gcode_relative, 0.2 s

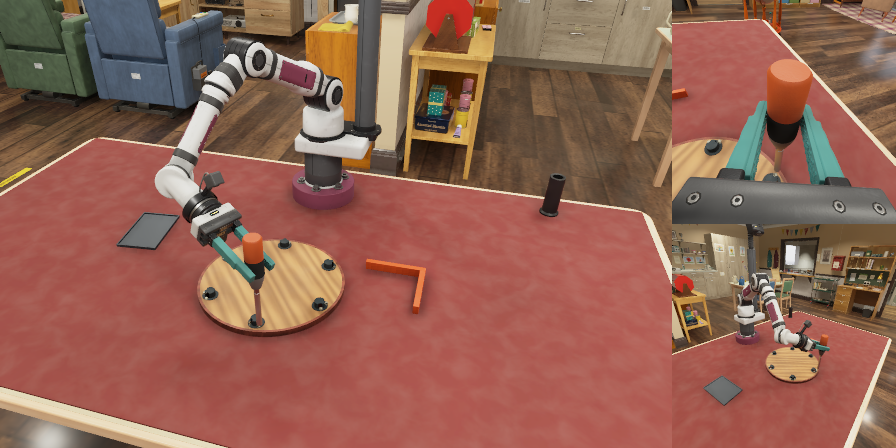R 558 50 163, 41 83 -38, 90 -44 0, 34. Camera 1225 368 724, -81 -22 -54, -27 96 1

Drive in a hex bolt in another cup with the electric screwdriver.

G91 G1 X-4.1 Y-0.4 Z-2.6 A0.0 B0.0 C0.0 S24.6
